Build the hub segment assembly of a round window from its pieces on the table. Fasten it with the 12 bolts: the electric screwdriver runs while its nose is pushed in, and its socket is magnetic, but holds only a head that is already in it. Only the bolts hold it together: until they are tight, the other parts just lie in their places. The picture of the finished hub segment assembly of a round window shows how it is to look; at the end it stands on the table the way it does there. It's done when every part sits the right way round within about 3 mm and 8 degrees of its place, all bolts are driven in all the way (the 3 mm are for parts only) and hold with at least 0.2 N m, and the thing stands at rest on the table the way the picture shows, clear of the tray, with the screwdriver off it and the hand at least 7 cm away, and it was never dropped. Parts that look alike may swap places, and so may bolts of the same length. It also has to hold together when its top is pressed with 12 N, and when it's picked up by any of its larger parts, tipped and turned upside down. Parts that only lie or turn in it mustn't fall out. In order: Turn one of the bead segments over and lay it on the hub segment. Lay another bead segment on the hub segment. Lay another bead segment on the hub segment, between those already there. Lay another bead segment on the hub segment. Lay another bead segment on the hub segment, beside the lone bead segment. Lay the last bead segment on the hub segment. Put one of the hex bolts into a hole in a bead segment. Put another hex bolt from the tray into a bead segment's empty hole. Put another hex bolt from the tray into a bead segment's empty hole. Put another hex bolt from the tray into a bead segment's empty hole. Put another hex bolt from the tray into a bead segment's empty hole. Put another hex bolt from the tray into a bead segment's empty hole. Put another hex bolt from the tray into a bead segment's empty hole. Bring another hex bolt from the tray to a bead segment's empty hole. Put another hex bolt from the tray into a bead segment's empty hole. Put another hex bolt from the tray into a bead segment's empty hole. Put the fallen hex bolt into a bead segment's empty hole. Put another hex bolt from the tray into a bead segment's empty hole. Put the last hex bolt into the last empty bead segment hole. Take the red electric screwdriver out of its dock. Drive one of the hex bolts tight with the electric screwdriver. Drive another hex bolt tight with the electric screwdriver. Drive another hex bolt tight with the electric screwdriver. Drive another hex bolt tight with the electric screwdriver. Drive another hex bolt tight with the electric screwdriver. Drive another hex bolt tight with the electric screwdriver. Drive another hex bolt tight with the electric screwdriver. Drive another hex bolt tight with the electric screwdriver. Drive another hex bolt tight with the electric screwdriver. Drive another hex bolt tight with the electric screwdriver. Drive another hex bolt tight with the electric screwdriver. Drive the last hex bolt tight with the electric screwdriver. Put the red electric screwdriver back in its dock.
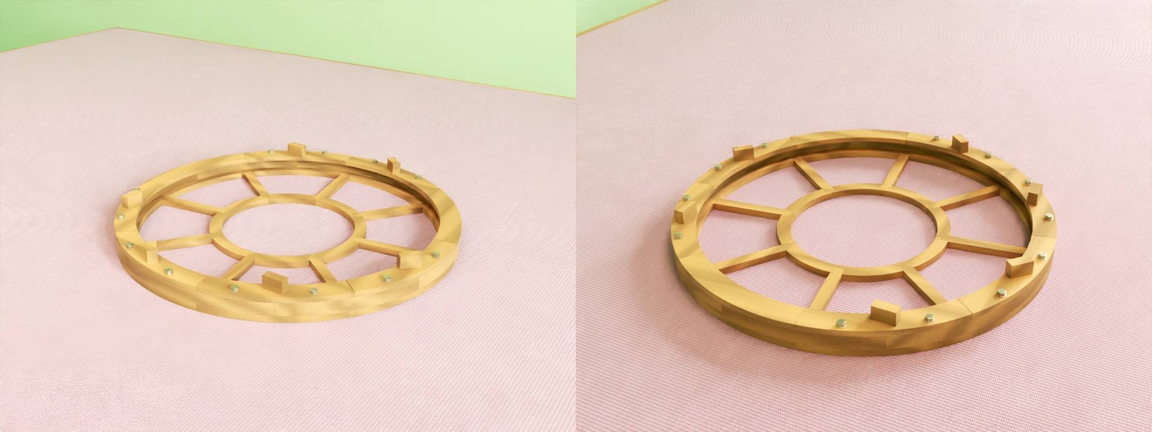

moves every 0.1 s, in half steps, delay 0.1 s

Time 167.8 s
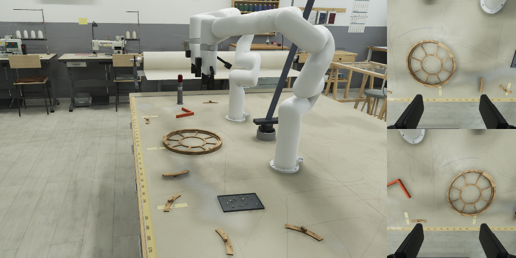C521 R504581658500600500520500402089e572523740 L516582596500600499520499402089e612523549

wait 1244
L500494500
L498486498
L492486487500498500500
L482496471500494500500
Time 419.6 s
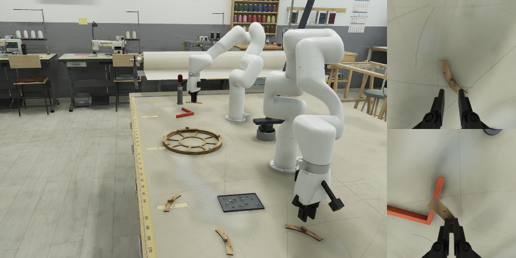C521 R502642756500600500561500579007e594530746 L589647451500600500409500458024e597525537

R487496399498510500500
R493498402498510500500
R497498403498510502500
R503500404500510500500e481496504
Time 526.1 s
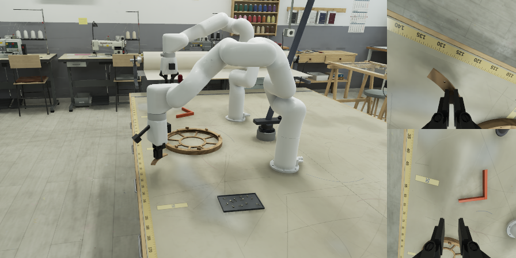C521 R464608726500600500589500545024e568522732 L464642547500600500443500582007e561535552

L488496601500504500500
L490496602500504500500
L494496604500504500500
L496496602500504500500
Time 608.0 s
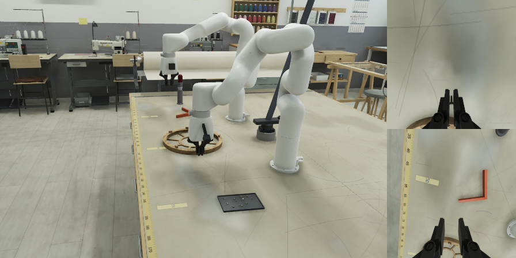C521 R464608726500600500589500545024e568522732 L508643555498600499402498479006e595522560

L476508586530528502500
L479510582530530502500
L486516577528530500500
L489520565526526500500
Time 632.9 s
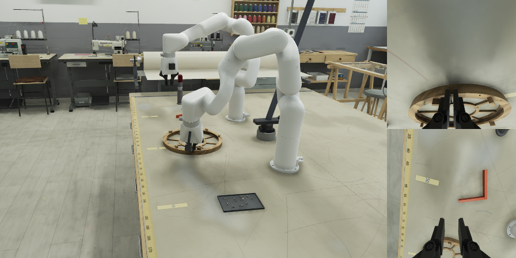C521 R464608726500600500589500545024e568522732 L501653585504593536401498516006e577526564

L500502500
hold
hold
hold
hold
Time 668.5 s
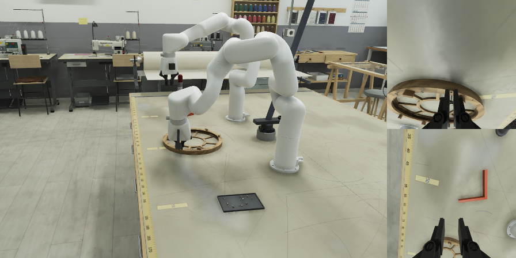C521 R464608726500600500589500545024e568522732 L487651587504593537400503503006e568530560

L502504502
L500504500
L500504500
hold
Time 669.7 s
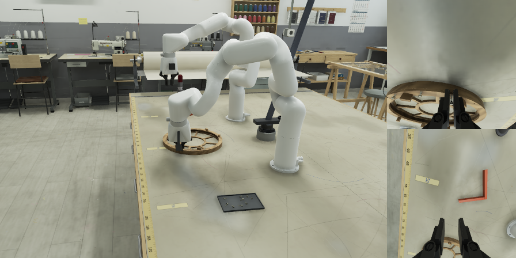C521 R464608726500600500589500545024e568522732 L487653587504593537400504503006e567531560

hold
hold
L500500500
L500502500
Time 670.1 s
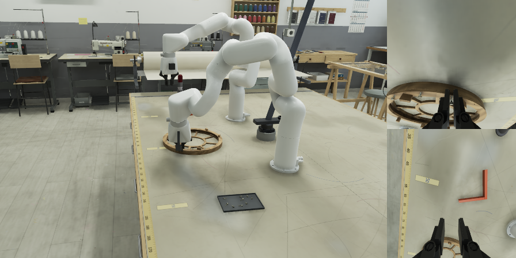C521 R464608726500600500589500545024e568522732 L487653587504593537400504503006e566531560

hold
L500502500
L500502500
hold
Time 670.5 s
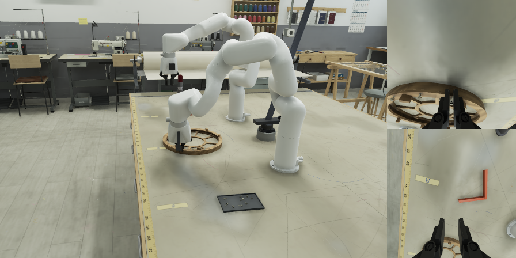C521 R464608726500600500589500545024e568522732 L487654587504593537400504503006e566531560

hold
hold
hold
hold
hold
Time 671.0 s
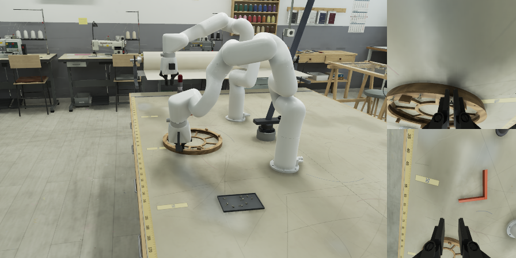C521 R464608726500600500589500545024e568522732 L487654587504593537400504503006e566531560

hold
hold
hold
hold
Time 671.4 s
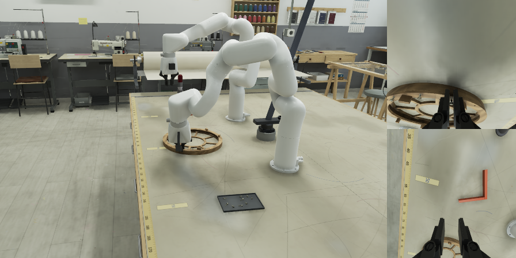C521 R464608726500600500589500545024e568522732 L488654587504593537400504503006e566531560

hold
hold
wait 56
L500500500500500500515
L500500500500500500506
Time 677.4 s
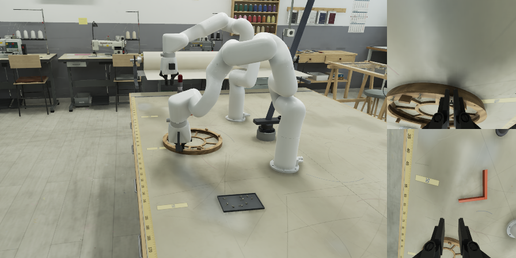C521 R464608726500600500589500545024e568522732 L487654587504593537400504503006e566531560

hold
hold
L500498500
L500490498
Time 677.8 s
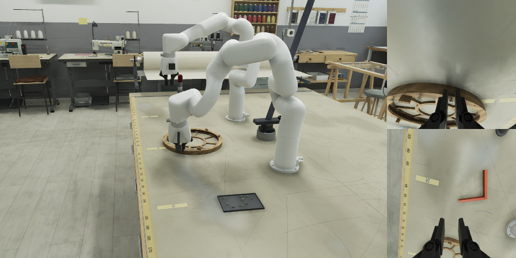C521 R464608726500600500589500545024e568522732 L488654587504593537400504503012e566531560

L501480492498498500500
L501474478496492499500
L503472464490484501500
L505472448482474500500
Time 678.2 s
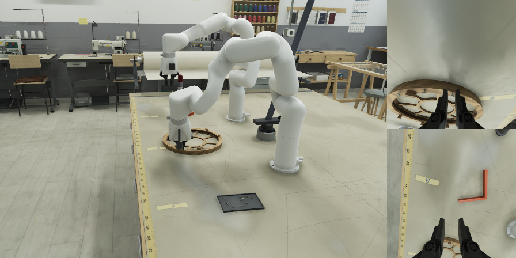C521 R464608726500600500589500545024e568522732 L488650584503594535400504498012e569530560

L508476441476466497500
L510480427474460495500
L512484425474458495500
L516488423473458492500
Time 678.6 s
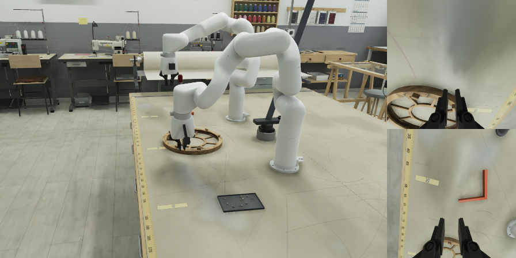C521 R464608726500600500589500545024e568522732 L489645570498598519404503472012e577526561

L519490422473458490500
L523492422474458486500
L529494417476458485500
L528494423478460483500
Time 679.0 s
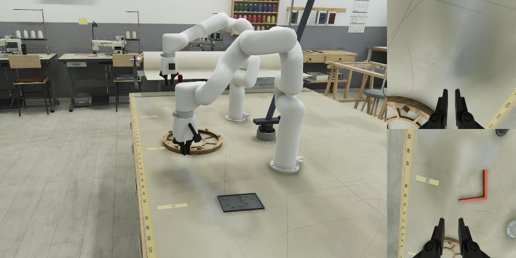C521 R464608726500600500589500545024e568522732 L494643553503600499418502443012e581525560

L529496423478458481500
L530496429479458479500
L532498428481458477500
L531498432485458478500
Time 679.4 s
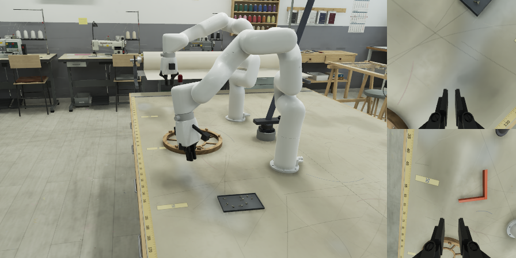C521 R464608726500600500589500545024e568522732 L501642537519597488440501420012e579525559

L536502430485458476500
L537502432487458474500
L541506433490456472500
L541506435492456473500
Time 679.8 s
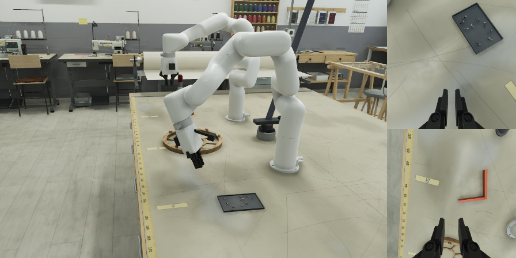C521 R464608726500600500589500545024e568522732 L508642523540591487468501405012e572528557

L545510435494456471500
L542510439498456471500
L542510439500456470500
L544510441502456470500
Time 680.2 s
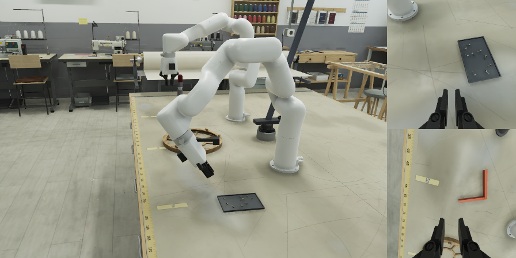C521 R464608726500600500589500545024e568522732 L518644509560580501501500400012e561535552

L544514443504454468500
L543518449506454471500
L538522457508458473500
L529522466509464479500
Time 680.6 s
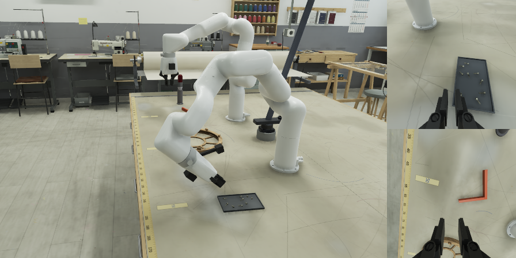C521 R464608726500600500589500545024e568522732 L527647498571565525534499406012e550547543

L519522480508474485500
L510520489505488493500
L503518494
hold
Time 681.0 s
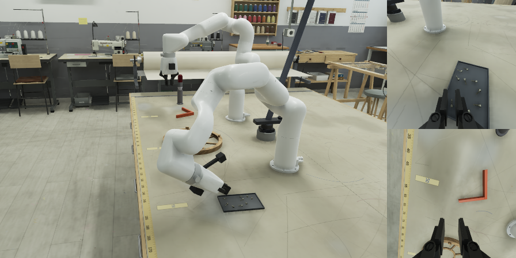C521 R464608726500600500589500545024e568522732 L530651494572557539548500412012e545558534

L500504498
hold
hold
hold
hold
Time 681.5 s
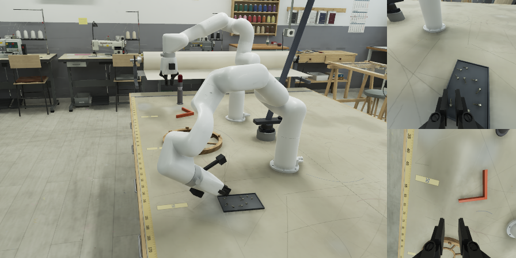C521 R464608726500600500589500545024e568522732 L530652493572557539548500412012e545559533

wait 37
L500504500
L498508500500502500500
L498510500500504500500
L498510502500504500500
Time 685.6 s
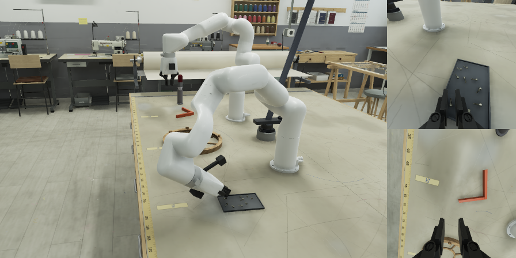C521 R464608726500600500589500545024e568522732 L530653493572557538547500412012e544560533

L498510500
L500510500
L498508500
L500508500
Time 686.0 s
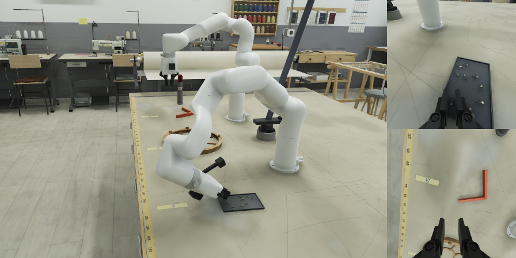C521 R464608726500600500589500545024e568522732 L530655493573557537546500411012e544561533

L500508500
hold
L500504500
L500504500
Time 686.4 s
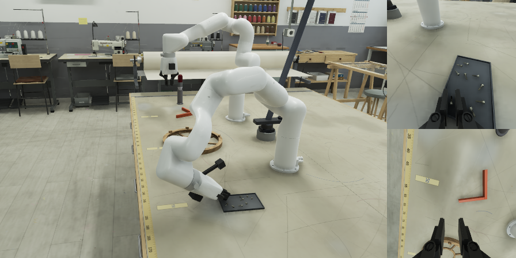C521 R464608726500600500589500545024e568522732 L530656493573557537546500411012e543562533

L500504500
L500504500
L500500500
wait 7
L500502500500502500488
hold
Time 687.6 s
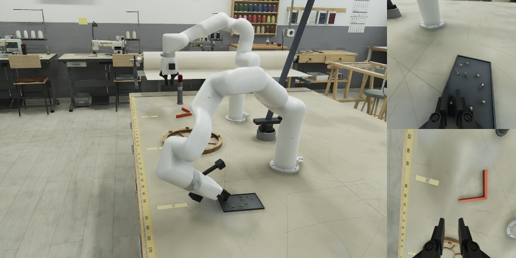C521 R464608726500600500589500545024e568522732 L530657493573557537546500411012e543562533

L500502502500500500500
hold
hold
hold
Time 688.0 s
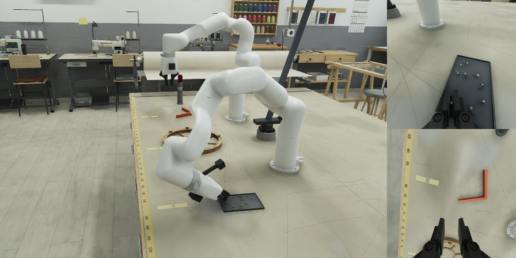C521 R464608726500600500589500545024e568522732 L530657493573557537545500411006e543562533

hold
L500502500
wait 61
L500496502
L497488504
L488476511497506504500
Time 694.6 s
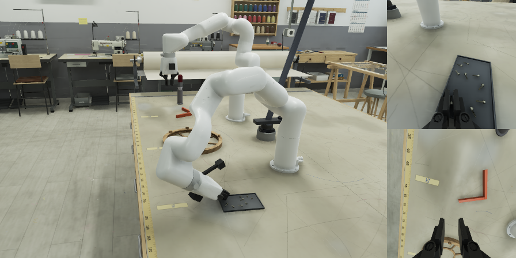C521 R464608726500600500589500545024e568522732 L530656494573557537545500411006e543562533

L480470515497514506500
L468470528494528511500
L463472537492540517500
L454474544493548523500
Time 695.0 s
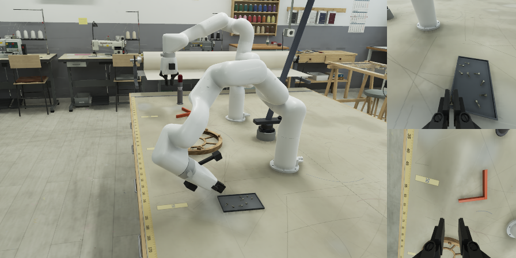C521 R464608726500600500589500545024e568522732 L525650498574563525533500405006e545556539

L453480546495550526500
L453484548497550524500
L450482554499550526500
L448484558500550526500
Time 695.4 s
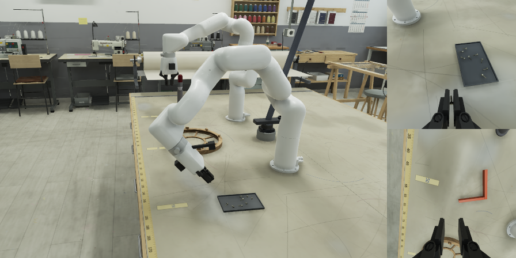C521 R464608726500600500589500545024e568522732 L515646508565576497497500400006e552543551

L452488558502550527500
L453492562505548523500
L451492564507548523500
L451492566509550523500
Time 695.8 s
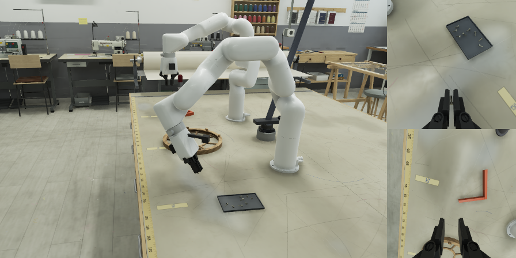C521 R464608726500600500589500545024e568522732 L505644520546586479461498408006e562534558

L455492565511550524500
L459494563513546520500
L459496567516546518500
L463498568516546516500
